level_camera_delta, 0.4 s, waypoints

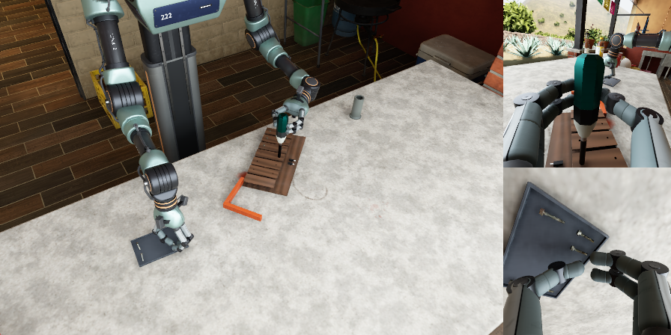R -224 943 630, 3 97 -22, 90 -12 -41, 6, tips 0 -12 129, 12 11 131, -12 11 131. L 102 796 999, -46 2 -89, -89 -6 45, 27, tips 0 23 145, 12 -21 147, -12 -22 146. Base. Camera 964, 0 70 71, 100 0 0

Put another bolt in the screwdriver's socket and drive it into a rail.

R501515500500499500499t500500500i500500500m500500500 L504505458533500502485t500472487i500522492m500520493 B500500500
